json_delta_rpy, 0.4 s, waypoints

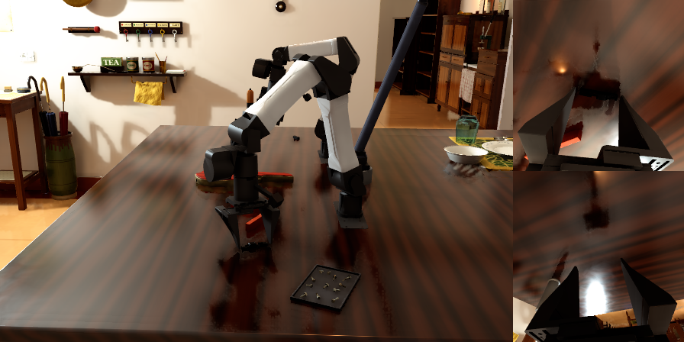R 246 -351 887, 18 -3 -98, 17 98 0, 72. L 306 522 776, -4 8 -100, 91 41 0, 75. Camera 263 1599 1262, 4 -96 -28, -100 -4 1

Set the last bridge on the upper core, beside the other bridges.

{"right": {"position": {"x": 0.2, "y": 0.1, "z": -0.1}, "rotation": {"roll": 0.0, "pitch": -0.1, "yaw": 0.0}}, "left": {"position": {"x": -0.7, "y": -0.6, "z": -2.8}, "rotation": {"roll": 0.0, "pitch": -0.1, "yaw": 0.0}}}
